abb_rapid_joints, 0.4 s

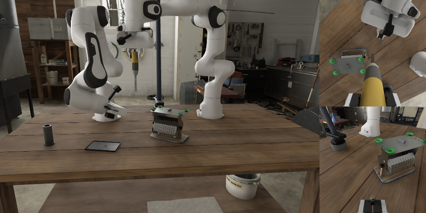R joints -26 17 23 137 45 81 26, 421 -221 163, -50 78 -37, 84 54 0, 2. L joints 23 12 38 92 -7 78 24, 397 -156 428, 0 0 -100, -62 -79 0, 32. Camera 1491 -138 473, -96 9 -27, 9 100 1
T_ROB_R: MoveAbsJ [-25.5,17.2,23.4,136.7,45.5,80.5,26.1], vmax, fine, tool0;
T_ROB_R: g_MoveTo 1.9;
T_ROB_L: MoveAbsJ [22.8,11.6,38.0,92.4,-7.3,78.1,23.6], vmax, fine, tool0;
T_ROB_L: g_MoveTo 31.8;

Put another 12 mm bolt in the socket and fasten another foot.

T_ROB_R: MoveAbsJ [-31.9,11.1,23.7,152.0,74.6,87.3,18.3], vmax, fine, tool0;
T_ROB_R: g_MoveTo 3.7;
T_ROB_L: MoveAbsJ [22.7,11.4,38.0,92.4,-7.2,78.1,23.5], vmax, fine, tool0;
T_ROB_L: g_MoveTo 0.8;
